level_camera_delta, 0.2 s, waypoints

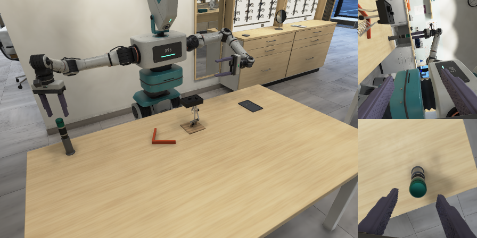R -605 547 957, 0 100 0, -100 0 2, 69. L 233 507 1427, -91 0 -42, 0 -100 0, 85. Base. Camera 784, -2 53 85, 100 3 0

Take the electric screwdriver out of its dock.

R499526492 L500500500 B500500500
